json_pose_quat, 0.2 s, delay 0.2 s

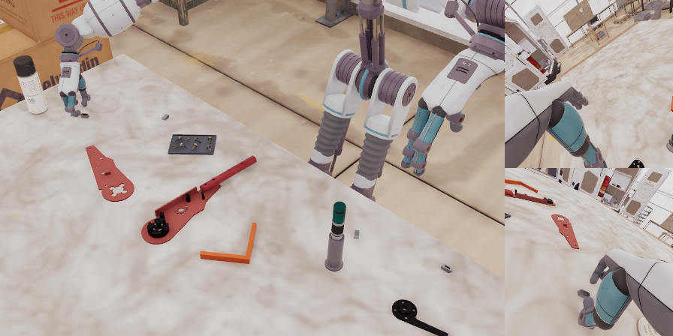R 602 -709 786, -4 11 -99, 84 54 2, 18, tips 25 31 132, 26 86 134, 9 54 89. L 555 551 1314, 0 0 -100, -100 0 0, 119, tips 21 14 152, 30 -130 154, 6 -130 154. Base. Camera 1337 900 1970, -52 -54 -66, -70 71 -3
{"right": {"position": [0.602, -0.709, 0.786], "rotation": [0.046, -0.478, -0.876, -0.039], "gripper": 0.018, "thumb": [0.025, 0.031, 0.132], "index": [0.026, 0.086, 0.134], "middle": [0.009, 0.054, 0.089]}, "left": {"position": [0.555, 0.551, 1.314], "rotation": [0.001, -0.706, 0.708, 0.000], "gripper": 0.119, "thumb": [0.021, 0.014, 0.152], "index": [0.030, -0.130, 0.154], "middle": [0.006, -0.130, 0.154]}, "base": [0.000, 0.000, 0.000]}

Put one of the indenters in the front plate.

{"right": {"position": [0.601, -0.703, 0.772], "rotation": [0.104, -0.492, -0.861, -0.076], "gripper": 0.012, "thumb": [0.025, 0.036, 0.132], "index": [0.026, 0.081, 0.134], "middle": [0.009, 0.054, 0.083]}, "left": {"position": [0.556, 0.551, 1.314]}}
